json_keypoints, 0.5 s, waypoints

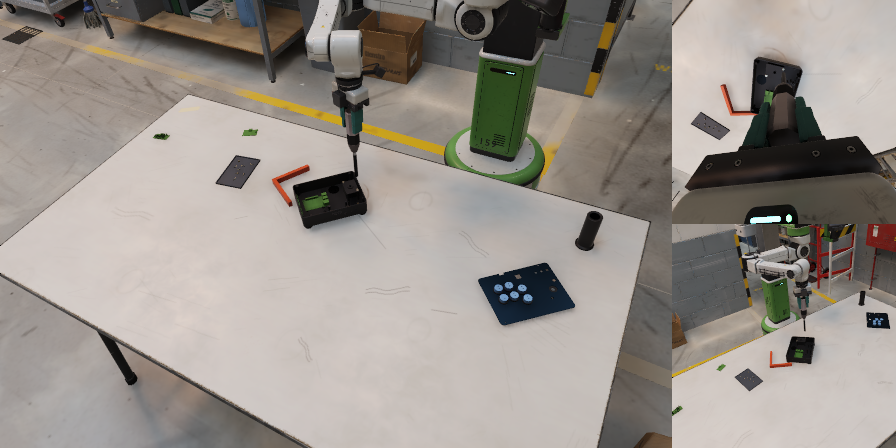R 656 -221 1051, 2 -1 -100, 37 93 0, 33. Base. Camera 1645 388 1897, -56 -40 -73, -50 86 -9
{"arm": {"points": [652.7, -220.6, 1170.6, 645.7, -246.0, 1050.5, 665.5, -196.9, 1050.7]}, "base": [0.0, 0.0, 0.000]}

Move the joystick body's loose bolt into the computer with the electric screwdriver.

{"arm": {"points": [655.6, -222.1, 1162.5, 653.3, -231.9, 1042.6, 663.1, -214.6, 1042.6]}}
